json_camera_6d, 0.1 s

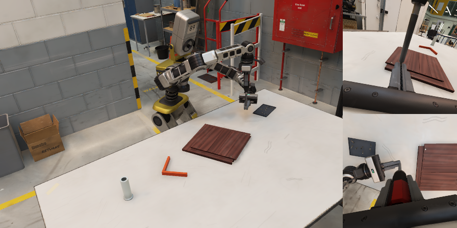R 438 -184 1660, 11 87 49, -33 50 -80, 32. L 458 -40 1751, -34 61 -71, -93 -9 36, 2. Base. Camera 982, -11 -87 -49
{"right": {"position": [0.438, -0.184, 1.660], "rotation": [0.937, 0.078, -0.339, -0.332, 0.496, -0.803], "gripper": 0.032}, "left": {"position": [0.458, -0.040, 1.751], "rotation": [-0.158, -0.785, -0.600, -0.928, -0.089, 0.361], "gripper": 0.002}, "base": [0.000, 0.000, 0.000]}

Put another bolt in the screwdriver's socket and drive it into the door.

{"right": {"position": [0.438, -0.180, 1.664], "rotation": [0.938, 0.079, -0.338, -0.332, 0.491, -0.806], "gripper": 0.000}, "left": {"position": [0.458, -0.042, 1.750], "rotation": [-0.155, -0.792, -0.590, -0.928, -0.088, 0.362], "gripper": 0.000}, "base": [0.000, 0.000, 0.000]}
